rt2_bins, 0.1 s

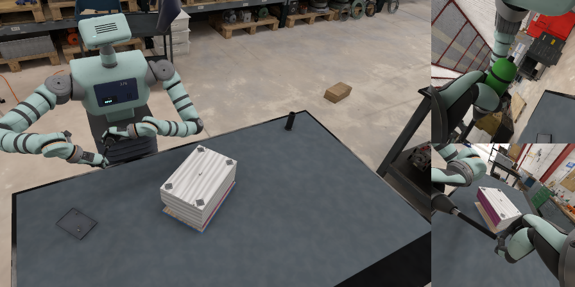R 473 -151 297, -24 11 -96, 43 90 0, 0, tips 16 34 90, 16 45 91, 6 38 53. L 317 -110 266, 2 -69 -73, 30 70 -65, 0, tips 12 -35 102, 17 -40 104, 4 -37 101. Base. Camera 1314 -112 1151, -64 34 -69, 42 90 5

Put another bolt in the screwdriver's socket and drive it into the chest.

0 128 128 128 128 128 128 255 128 128 128 128 128 128 128 128 128 128 128 128 128 128 128 255 128 128 128 128 128 128 128 128 128 128 128 128
